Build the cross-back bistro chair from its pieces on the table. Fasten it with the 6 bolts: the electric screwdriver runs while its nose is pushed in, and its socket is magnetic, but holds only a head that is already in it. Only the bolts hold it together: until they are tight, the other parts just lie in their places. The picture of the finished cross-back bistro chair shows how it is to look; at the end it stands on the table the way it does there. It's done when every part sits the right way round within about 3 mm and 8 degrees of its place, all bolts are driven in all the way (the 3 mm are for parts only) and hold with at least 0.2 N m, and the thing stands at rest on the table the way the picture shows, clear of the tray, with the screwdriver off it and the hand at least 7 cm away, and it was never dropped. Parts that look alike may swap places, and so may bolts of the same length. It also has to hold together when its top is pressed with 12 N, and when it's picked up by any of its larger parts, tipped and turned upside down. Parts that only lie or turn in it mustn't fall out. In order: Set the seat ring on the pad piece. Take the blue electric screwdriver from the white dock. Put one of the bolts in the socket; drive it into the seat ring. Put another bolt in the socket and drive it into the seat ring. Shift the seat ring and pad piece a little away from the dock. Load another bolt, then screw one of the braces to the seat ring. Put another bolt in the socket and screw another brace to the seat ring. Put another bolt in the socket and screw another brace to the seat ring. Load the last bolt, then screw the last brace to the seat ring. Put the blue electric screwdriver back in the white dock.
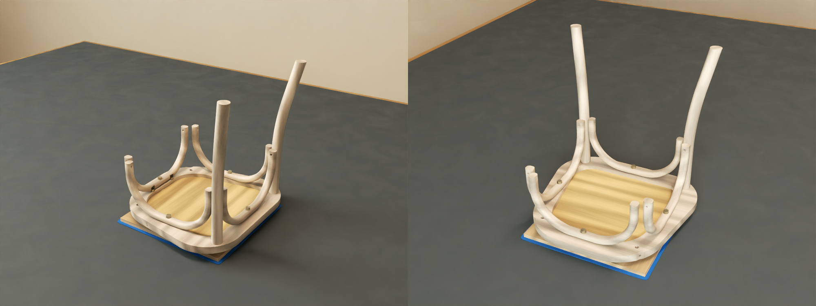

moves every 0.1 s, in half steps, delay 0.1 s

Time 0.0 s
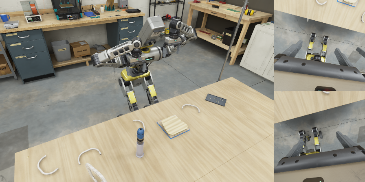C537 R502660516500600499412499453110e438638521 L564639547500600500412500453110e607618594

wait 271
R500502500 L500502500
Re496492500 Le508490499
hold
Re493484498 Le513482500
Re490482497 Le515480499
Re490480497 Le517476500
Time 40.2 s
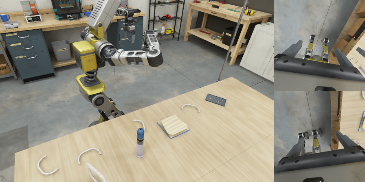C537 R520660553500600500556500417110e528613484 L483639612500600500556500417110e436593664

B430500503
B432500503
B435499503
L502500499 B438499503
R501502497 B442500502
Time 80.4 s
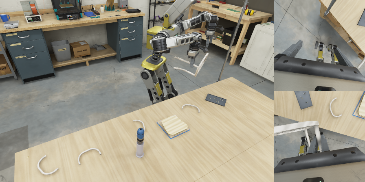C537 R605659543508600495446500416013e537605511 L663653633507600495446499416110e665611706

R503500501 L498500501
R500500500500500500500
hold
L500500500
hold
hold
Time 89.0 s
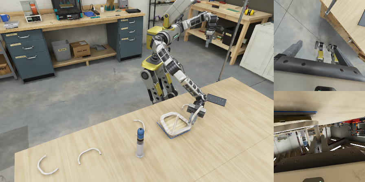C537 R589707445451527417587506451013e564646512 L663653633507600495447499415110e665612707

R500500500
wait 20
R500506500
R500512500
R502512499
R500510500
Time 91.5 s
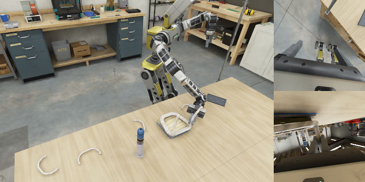C537 R589708445451527417587506451013e565647513 L663653633507600495447499415110e665612707

hold
R499502503
R496500501
R492500503
R492500501
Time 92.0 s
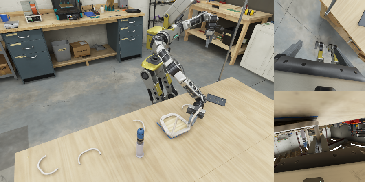C537 R588710446451527417587506451013e565648513 L663653633507600495447499415110e665612707

R492500501
R490500502
R491500503500502500500
R491500503500502500500
R490500502499502498500
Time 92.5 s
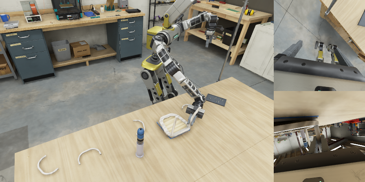C537 R588710446452527416587504452013e563648512 L663653633507600495447499415110e665612707

R490500502501502497500
R491500503500502496500
R492500503
R495502504499502498500
R497502503
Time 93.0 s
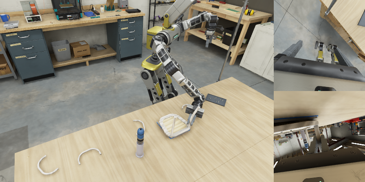C537 R587709446454528416588500452013e562647512 L663653633507600495447499415110e665612707

R499504503
R501504502
hold
hold
R499502503
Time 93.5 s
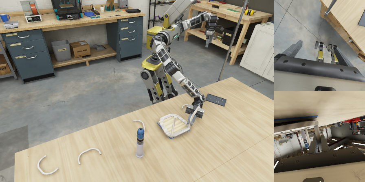C537 R587710446453528416587500451013e562647512 L663653633507600495447499416110e665612707

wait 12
R499502503501500497527
hold
hold
hold
R503498503
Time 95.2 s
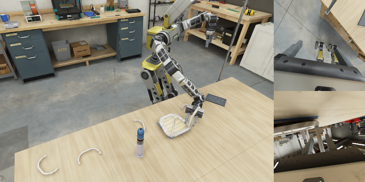C537 R587710446454529416587499451040e561647512 L663653633507600495447499415110e665612707

R508494510
R516490520
R521486533
R523480540
R522472543
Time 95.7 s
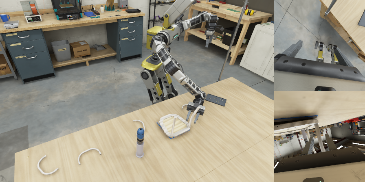C537 R591707452454529416587499451040e562646512 L663653633507600495447499415110e665612707

R519472535
R513478523
R507488512
R502496506
hold
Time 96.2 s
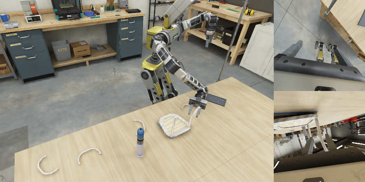C537 R594702459454529416587499451040e562643511 L663653633507600495447499415110e665612707

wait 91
R501498502
R506492511
R511482524499502496500
R517464545503504484500
R516450562506508470508e477462489
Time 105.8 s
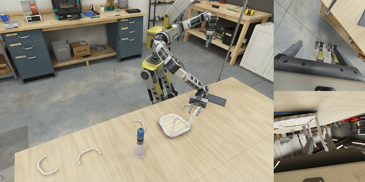C537 R595700461453530417587498451040e563642511 L663653633507600495447499415110e665612707

R511442566507514455500
R508442563508518446507
R508448561512522445500
R508456561512526445507
R508462561514530446500e471474496
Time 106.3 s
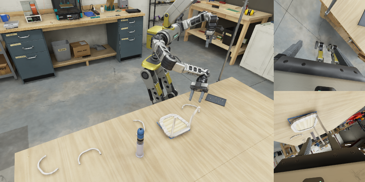C537 R599686478461554425573469439054e553633508 L663653633507600495447499415110e665611707

R508466563515532448506e476460498 Le500504500
R509472565516534450500e478456499
R505476566519536453506
R507474566521538454500
R508476567522540456507
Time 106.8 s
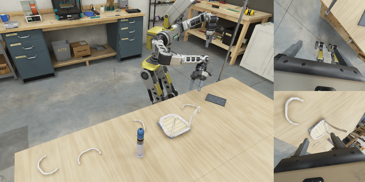C537 R601677495474579445532453418073e546625507 L663653633507600495447499415110e665612706

R510476569523542459500
R511474571524542461504
R512472574525542463500e481490501
R514470578528544466500
R512468585531544469500
